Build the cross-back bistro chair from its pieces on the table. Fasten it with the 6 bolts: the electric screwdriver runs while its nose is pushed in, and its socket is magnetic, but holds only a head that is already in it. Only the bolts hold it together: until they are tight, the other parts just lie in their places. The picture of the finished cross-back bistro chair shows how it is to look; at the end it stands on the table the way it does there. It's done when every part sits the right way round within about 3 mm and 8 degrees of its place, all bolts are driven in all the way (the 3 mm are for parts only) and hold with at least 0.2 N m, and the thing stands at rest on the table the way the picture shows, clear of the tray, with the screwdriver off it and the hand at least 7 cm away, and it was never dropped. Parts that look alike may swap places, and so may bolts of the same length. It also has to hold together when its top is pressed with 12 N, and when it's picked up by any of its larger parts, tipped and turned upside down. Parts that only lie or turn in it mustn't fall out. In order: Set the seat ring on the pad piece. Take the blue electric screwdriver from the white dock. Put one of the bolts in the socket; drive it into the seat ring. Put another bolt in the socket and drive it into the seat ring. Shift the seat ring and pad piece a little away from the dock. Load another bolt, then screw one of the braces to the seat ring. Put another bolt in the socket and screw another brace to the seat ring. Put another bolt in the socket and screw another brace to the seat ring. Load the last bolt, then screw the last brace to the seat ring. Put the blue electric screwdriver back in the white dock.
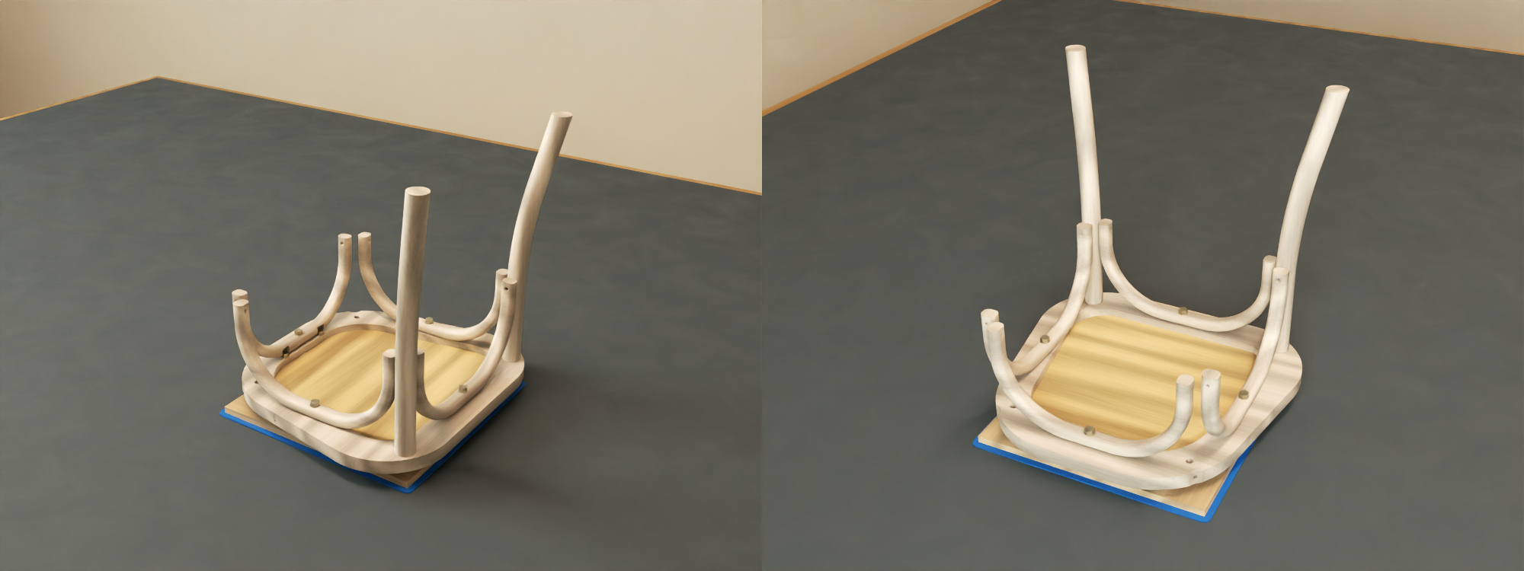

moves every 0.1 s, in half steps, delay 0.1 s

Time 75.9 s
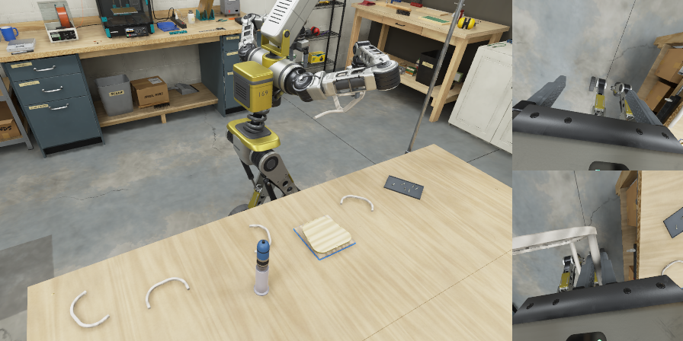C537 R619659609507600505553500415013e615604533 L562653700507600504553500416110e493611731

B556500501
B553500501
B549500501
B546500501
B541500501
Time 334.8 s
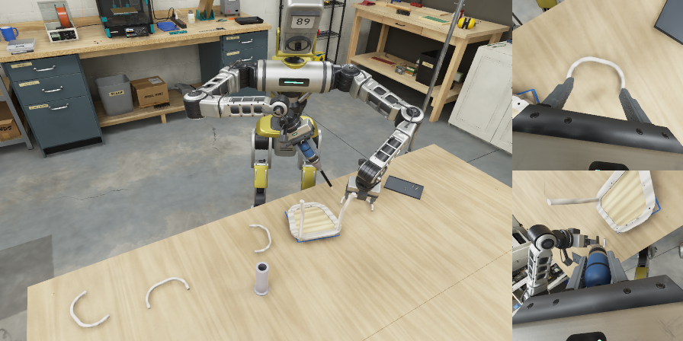C537 R552664493556582488420557516035e451627515 L604717496512591540596500471083e643643524

L502540506e496510500
L503526501
L500514500
L500506500498500501515
L498502501
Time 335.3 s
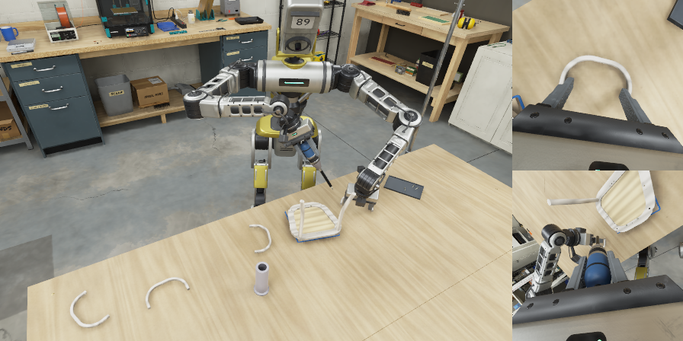C537 R552664493556582488420557516035e451627515 L605725497511591540596501472084e642646525

hold
hold
hold
hold
hold
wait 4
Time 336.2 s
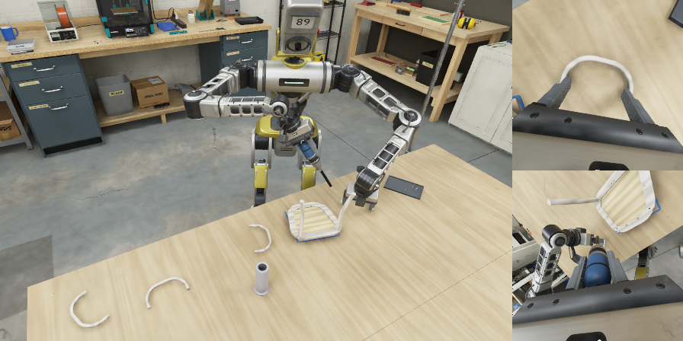C537 R552664493556582488420557516035e451627515 L605725497511591540596501471091e642646525

hold
hold
hold
hold
hold
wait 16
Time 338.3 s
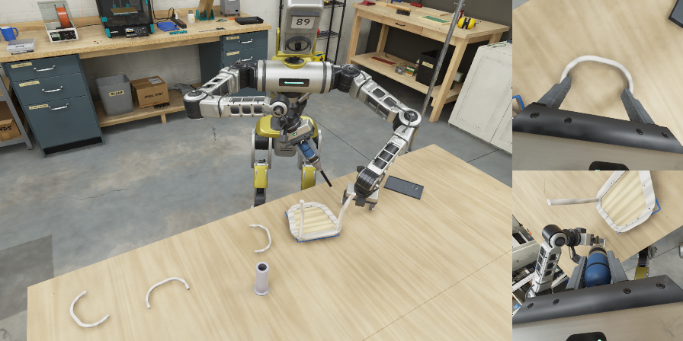C537 R552664493556582488420557516035e451627515 L605725497511591540596501471091e642646525

hold
hold
hold
hold
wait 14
L500502500
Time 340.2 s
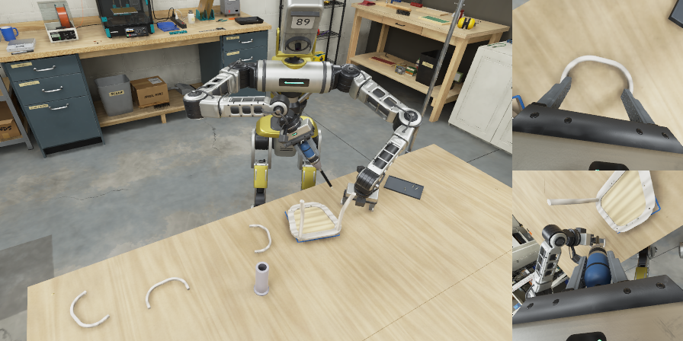C537 R552664493556582488420557516035e451627515 L605725497511591540596501471091e642646525

hold
hold
hold
L500502500500500500500
hold
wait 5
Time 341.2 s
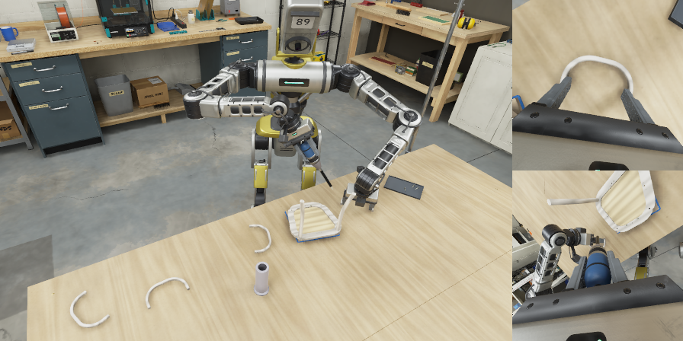C537 R552664493556582488420557516035e451627515 L605725497511591540596500472091e642646525

hold
hold
hold
hold
hold
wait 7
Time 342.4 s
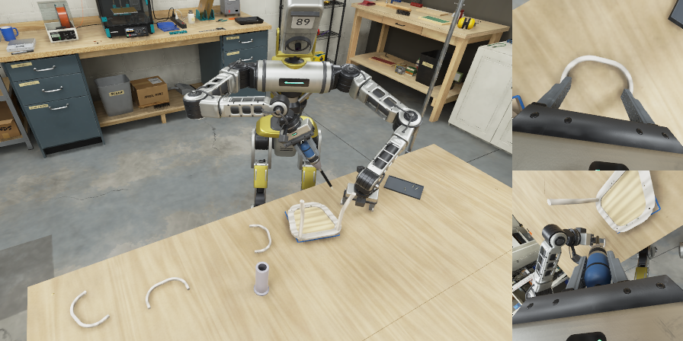C537 R552664493556582488420557516035e451627515 L605725497511591540596500472091e642646525

hold
hold
hold
hold
hold
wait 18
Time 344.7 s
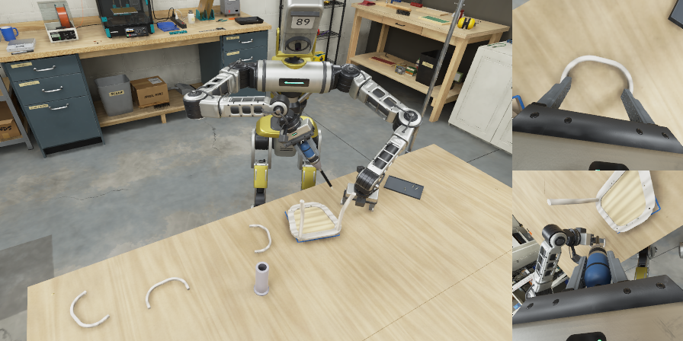C537 R552664493556582488420557516035e451627515 L605725497511591540596500472091e642646525

hold
hold
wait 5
R494488502
R490472502499498503500
R487448499494486513500
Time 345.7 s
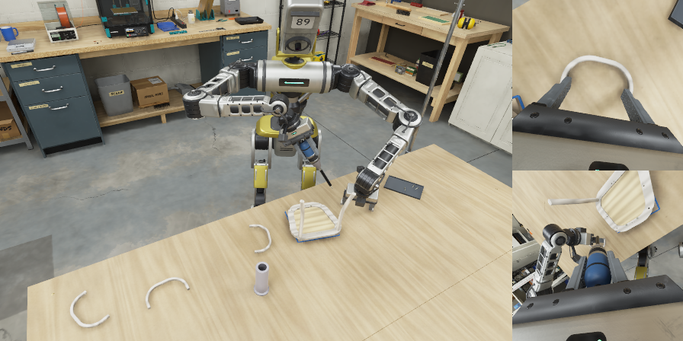C537 R551662493556582488419557516035e451627515 L605725497511591540596500472091e642646525

R487432494489474523500
R476436481486464533500 L499492496
R463452463486456537500 L495478493500498500500
R454470449488452536500 L491464486495480498500
R450486446492452537500 L487460483491458493500
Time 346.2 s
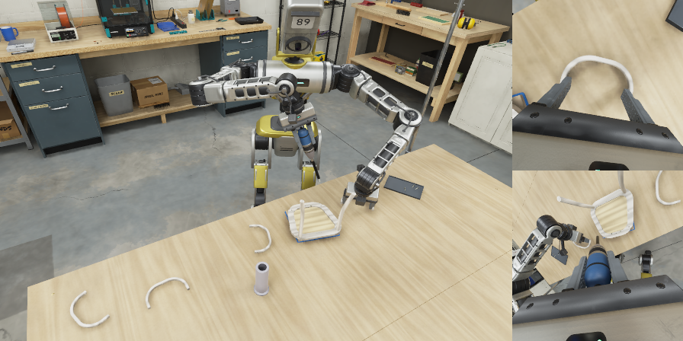C537 R544648487535593493407534484035e457615513 L604722496511591540596500474091e642646524

R447500443494452536500 L484462487488444491500
R442508440496452536500 L479468489488438491500
R439514437499456532500e534486494 L477472489491436493500
R439522437502460529500 L476476487493436492500e508488504
R454524449502474518500 L476478487493436494500
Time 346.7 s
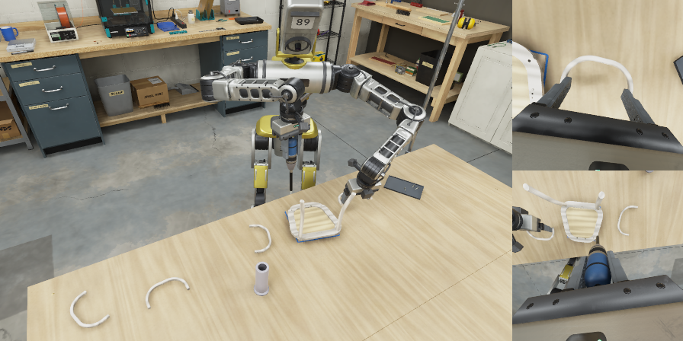C537 R529650471505600499417504444035e467610511 L599713492498594533596492528091e645643526

R472522465 L478478491496436495500
R487514483499498503500 L478482493499436496500
R496506495 L478484493501436497500
L476486494501436497500
L476488492504434499500e508494505
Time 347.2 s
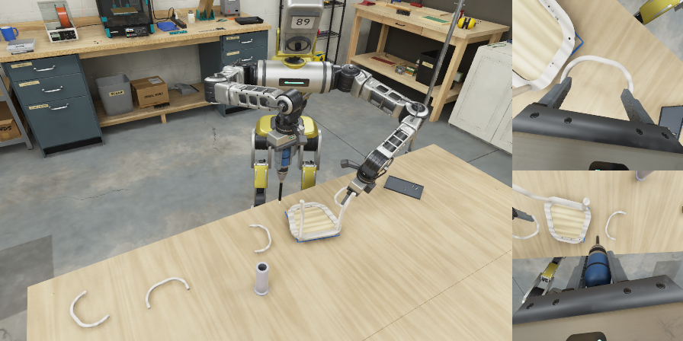C537 R524654465499600500422499438035e470611510 L593707490484595526563490577090e648641528

L475488490506434500500
L477488489507436502500
L478490491509436501500
L478492491511436502500
L478494491512438504500
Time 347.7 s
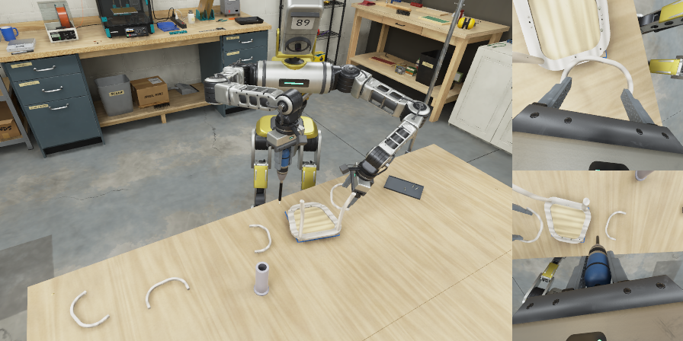C537 R524654465499600500422499438035e470611510 L586704487470594518507483598090e650641530

L478494491513438506500
L476492492515438507500e505496507
L478492493520438508500
R500498500 L478496493520438508500
L476500492522438509500
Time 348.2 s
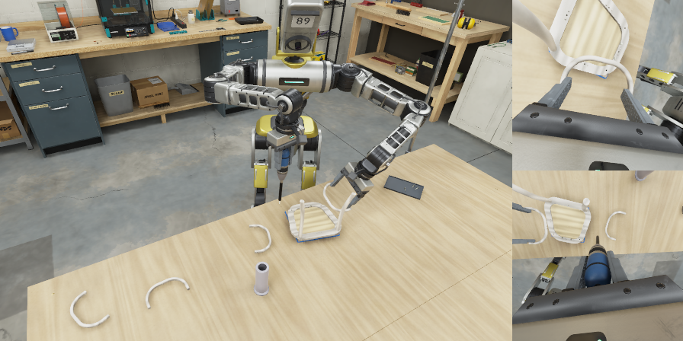C537 R524654465499600500422499438035e470610510 L580703484457589510454468583090e651641532

L473496491523440511500
L475496490526442512500
L475498490526442512500
L475498490528444513500e501502502
L476498492531446514500
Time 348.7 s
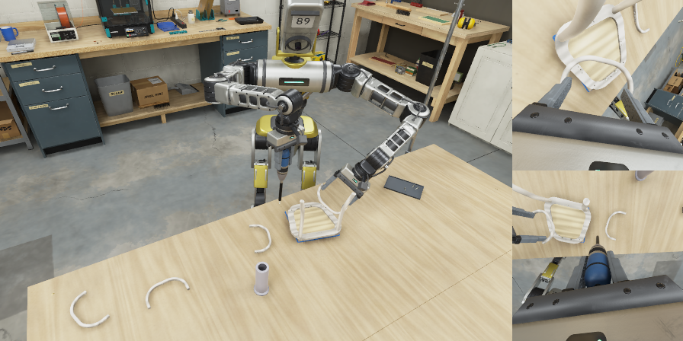C537 R524654465499600500422499438035e470611510 L573702482444583502424447538090e651643533

L477496489531446514500
L477496489531446516500
L478496491534448517500
L478496491536448517500
L475496490537450519500
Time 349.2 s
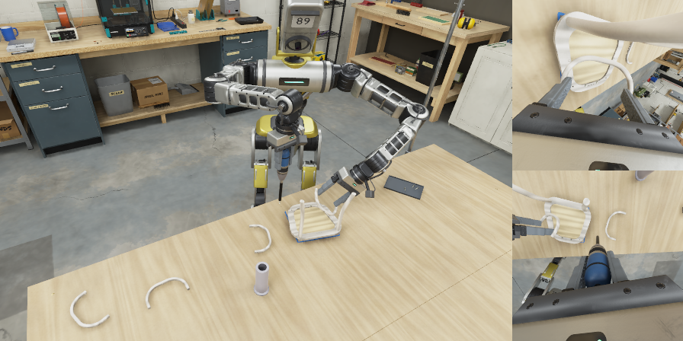C537 R524654465499600500422499438035e470611510 L567701479433574496428433480090e651645534

L473494491537452520500e497504497
L475496490539454520500
L475494490542454521500
L473496491542456523500
L471496491542458523500
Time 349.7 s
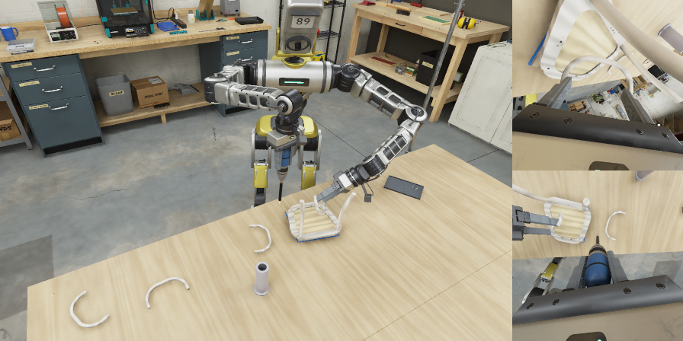C537 R524654465499600500422499438035e470611510 L560700476423563489461440430090e650647533

L471494491542460523500
L471490489545462524500
L470488488548462525500
L465490487548464525500
L463492486546466526500e483510487
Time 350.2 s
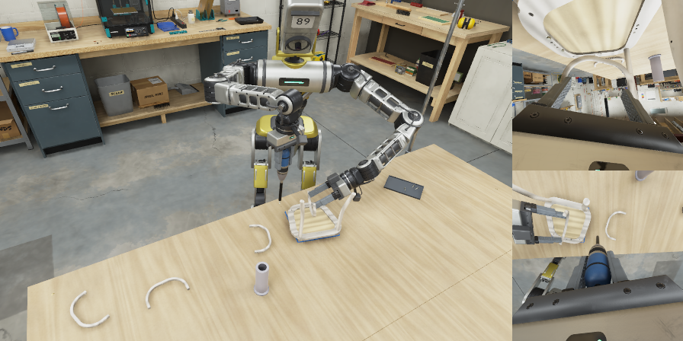C537 R524654465499600500422499438035e470611510 L552698473415550483503472404091e648650532

L465508487538474522500
L474526486527482516500
L483530494515492507500
L493522498505498502500
L500512500
